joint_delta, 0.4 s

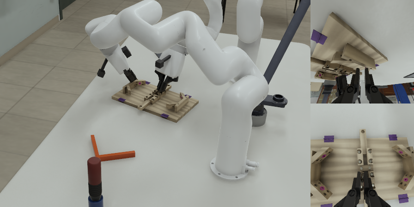R joints -5 8 55 147 93 -1 -115, 377 -48 66, 25 42 -88, 92 -38 8, 6. L joints 24 51 11 69 20 79 52, 518 -64 81, -49 -25 -84, 45 -89 0, 11. Camera 65 1464 896, 19 -84 -51, -97 -24 4

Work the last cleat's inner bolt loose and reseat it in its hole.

R499499500498509503490494
